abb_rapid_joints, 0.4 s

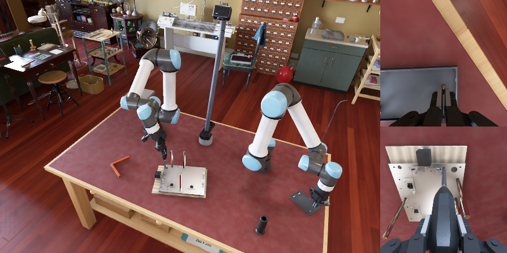R joints 14 -6 116 108 70 -96, 415 -112 220, -11 32 -94, -94 -34 0, 32. L joints -78 5 134 139 90 -115, 271 779 46, 0 0 -100, 60 80 0, 1. Camera 1371 488 1252, -72 -33 -61, -42 91 2
T_ROB_R: MoveAbsJ [13.6,-5.6,116.0,108.2,70.0,-96.4], vmax, fine, tool0;
T_ROB_R: g_MoveTo 31.9;
T_ROB_L: MoveAbsJ [-78.0,5.3,134.2,138.8,89.9,-114.8], vmax, fine, tool0;
T_ROB_L: g_MoveTo 1.4;

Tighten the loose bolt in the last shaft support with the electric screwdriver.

T_ROB_R: MoveAbsJ [13.6,-5.3,116.6,109.3,70.0,-96.3], vmax, fine, tool0;
T_ROB_R: g_MoveTo 22.3;
T_ROB_L: g_MoveTo 0.0;
